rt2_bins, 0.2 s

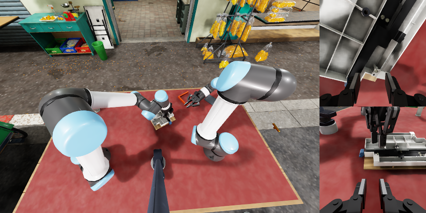R 416 -278 111, -36 80 -47, 91 41 0, 20. L 354 -102 89, 12 -22 -97, 79 -56 23, 40. Camera -89 -5 852, 56 -4 -83, -6 -100 0

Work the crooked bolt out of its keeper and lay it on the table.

0 128 128 128 128 128 128 195 129 124 128 130 136 153 145
